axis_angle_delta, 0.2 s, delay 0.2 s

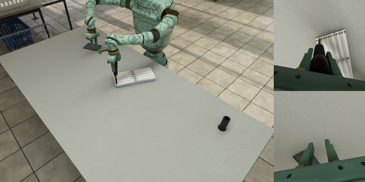R 569 -175 121, 0 1 -100, 98 18 0, 30. L 677 244 165, 1 0 -100, -86 -51 -1, 34. Base. Camera 1275 1115 965, -48 -53 -70, -73 68 -1

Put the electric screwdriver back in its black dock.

right position: 0.0 0.0 0.0
left position: 0.1 0.0 0.5; rotation: 0.00 0.03 1.00 1.8; gripper: 2.4
base: 0.0 0.0 0.0
